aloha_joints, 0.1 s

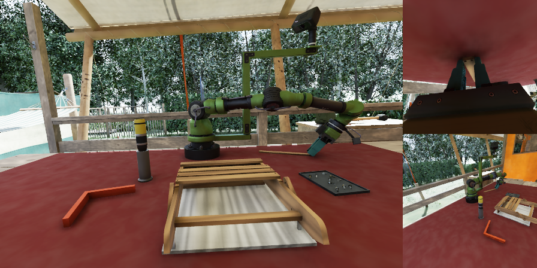R joints -64 81 55 38 -94 140 155, 65 476 18, -23 -54 -81, 92 -40 1, 22. Camera 864 39 243, -99 -4 -16, -4 100 -5
[-1.113, 1.416, 0.962, 0.655, -1.635, 2.451, 2.699, 0.23]

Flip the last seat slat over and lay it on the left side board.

[-1.095, 1.401, 0.977, 0.687, -1.626, 2.434, 2.722, 0.22]
